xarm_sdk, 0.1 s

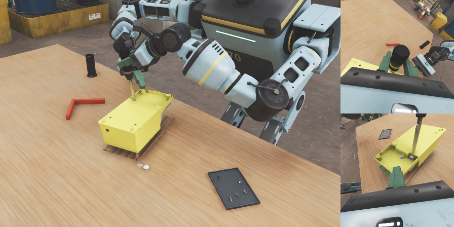R 455 -191 127, 30 83 -48, 95 -33 2, 0. L 561 -145 265, 27 -83 -49, -89 -40 20, 33. Base. Camera 1160 668 656, -61 -61 -51, -71 70 0
right.set_servo_cartesian([454.7, -191.3, 127.4, 177.5, -61.4, 73.1])
right.set_gripper_position(0)
left.set_servo_cartesian([560.8, -145.0, 265.2, 158.2, -58.3, -47.0])
left.set_gripper_position(255)
base.move(0.0, 0.0, 0.0)

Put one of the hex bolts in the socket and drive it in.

right.set_servo_cartesian([453.6, -191.2, 109.8, 179.9, -59.2, 71.5])
left.set_servo_cartesian([572.8, -140.0, 260.2, 155.4, -57.3, -43.6])
left.set_gripper_position(174)
base.move(0.0, 0.1, 0.0)
